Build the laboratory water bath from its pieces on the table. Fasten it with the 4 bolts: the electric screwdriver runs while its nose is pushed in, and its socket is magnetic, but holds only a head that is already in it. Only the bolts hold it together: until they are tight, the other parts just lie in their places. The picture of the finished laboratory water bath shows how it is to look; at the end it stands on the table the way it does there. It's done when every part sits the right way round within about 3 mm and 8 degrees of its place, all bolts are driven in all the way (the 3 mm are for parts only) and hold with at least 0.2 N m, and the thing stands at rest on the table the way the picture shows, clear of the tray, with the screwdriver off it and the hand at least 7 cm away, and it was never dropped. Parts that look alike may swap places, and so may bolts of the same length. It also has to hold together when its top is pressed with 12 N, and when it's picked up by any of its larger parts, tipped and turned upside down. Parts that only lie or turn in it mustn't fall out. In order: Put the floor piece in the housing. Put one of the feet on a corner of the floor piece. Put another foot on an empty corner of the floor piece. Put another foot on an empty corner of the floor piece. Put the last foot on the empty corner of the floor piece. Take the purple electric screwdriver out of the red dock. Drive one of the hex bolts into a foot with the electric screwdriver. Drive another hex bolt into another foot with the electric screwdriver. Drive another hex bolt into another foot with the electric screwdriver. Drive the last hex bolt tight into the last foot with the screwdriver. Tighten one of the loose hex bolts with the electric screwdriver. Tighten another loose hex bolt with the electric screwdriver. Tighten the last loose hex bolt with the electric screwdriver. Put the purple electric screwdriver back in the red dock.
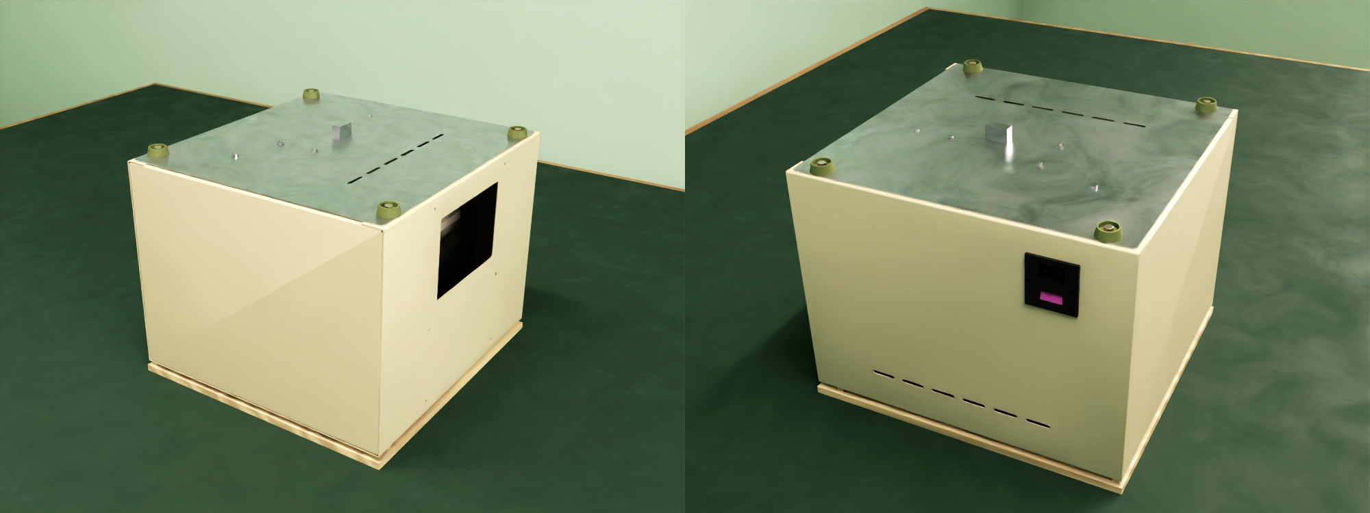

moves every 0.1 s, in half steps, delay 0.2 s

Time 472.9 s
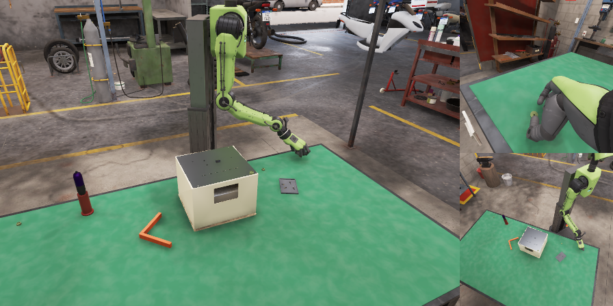C530 R593711616532591528572496431016t517525606i517569608m507543574r490540566e493641632

R500518500503504503500
hold
hold
R500502500500500500500
hold
R500500500
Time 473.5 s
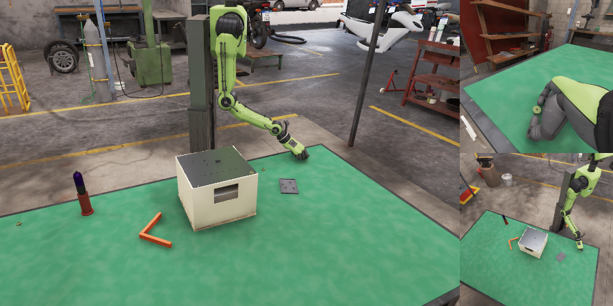C530 R593715616533589531568500427016t517525606i517569608m507543574r490540566e495641632

Ri500498500
Rt500503499i501496498m500500498r500500498
Rt500505498i501494497m500500497r500500497
Rt500506498i501494498m500500497r500500497
Rm500500497r500500497
Rt500503500i500497500m500500497r500500497
R500500500t500503500i500497500m500500497r500500497
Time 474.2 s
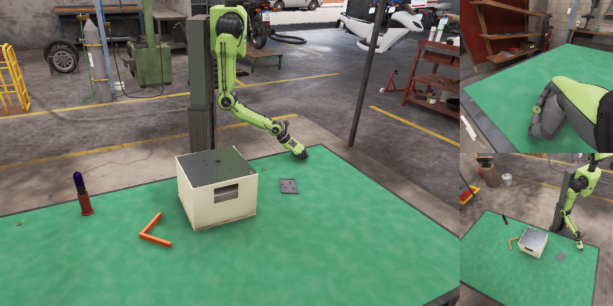C530 R593715616533589531568500427006t517531604i518562605m507544570r490540562e495641632

Rm500500497r500501497
Ri500498500m500500497
Ri500497500m500501498r500501499
Rm500501500r500501500
Rm500500501
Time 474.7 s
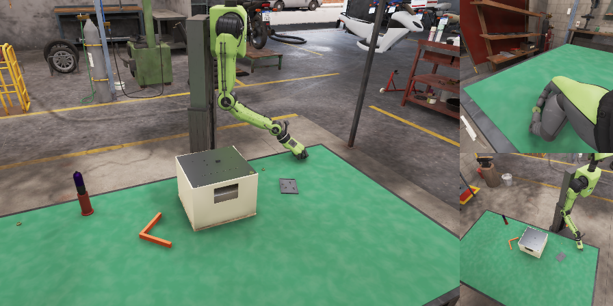C530 R593714616533589531568500427004t517533605i518561606m507544566r490541558e495641632

Rr500500501
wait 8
R503496500494494506500
R504490499486486514500t500501500
R507486499483480517500t500503500i501496499m500500499r500500499
R506488500481476518500
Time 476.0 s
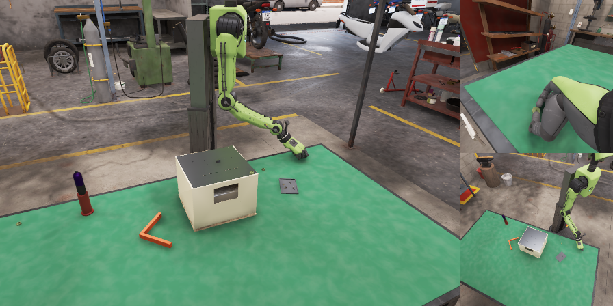C530 R593714616527592528572500431004t517533605i518560607m507544567r490542559e495641632

R504492499481474515500t500503499r500501499
R504496499482474513500
R504498499480474511500
R504498499480472511500
R503498500480472511500
